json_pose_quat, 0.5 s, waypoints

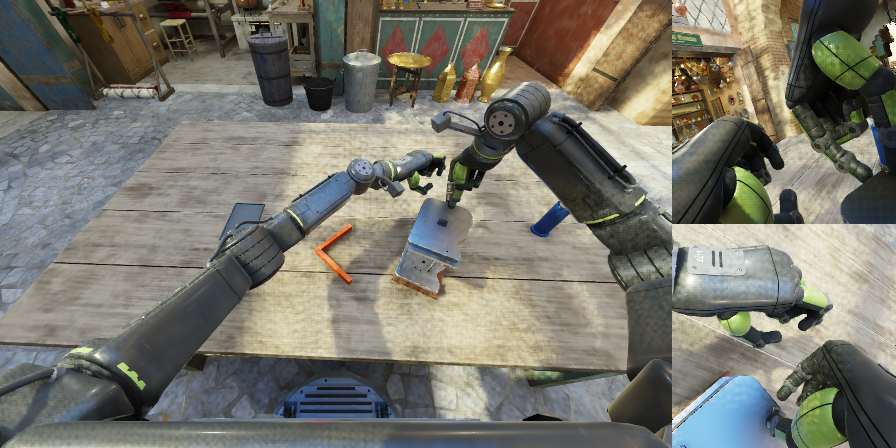R 498 -269 167, -35 8 -93, 91 -21 -36, 5, tips 15 33 124, 15 63 125, 7 43 75, -10 41 66, -22 39 60. L 586 -263 150, 5 -75 -66, -51 55 -66, 11, tips 18 -29 107, 18 -66 108, 6 -43 74, -10 -40 66, -22 -40 59. Base. Head 0 50. Camera 100 -3 558, 64 0 -77, 0 -100 0
{"right": {"position": [0.498, -0.269, 0.167], "rotation": [0.143, -0.769, -0.613, 0.112], "gripper": 0.005, "thumb": [0.015, 0.033, 0.124], "index": [0.015, 0.063, 0.125], "middle": [0.007, 0.043, 0.075], "ring": [-0.010, 0.041, 0.066], "little": [-0.022, 0.039, 0.060]}, "left": {"position": [0.586, -0.263, 0.150], "rotation": [0.084, 0.250, -0.877, 0.401], "gripper": 0.011, "thumb": [0.018, -0.029, 0.107], "index": [0.018, -0.066, 0.108], "middle": [0.006, -0.043, 0.074], "ring": [-0.010, -0.040, 0.066], "little": [-0.022, -0.040, 0.059]}, "base": [0.000, 0.000, 0.000], "head": [0.001, 0.872]}

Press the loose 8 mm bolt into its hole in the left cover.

{"right": {"gripper": 0.009, "thumb": [0.015, 0.029, 0.124], "index": [0.015, 0.065, 0.125], "little": [-0.021, 0.039, 0.059]}, "left": {"middle": [0.006, -0.043, 0.073], "little": [-0.022, -0.040, 0.058]}}
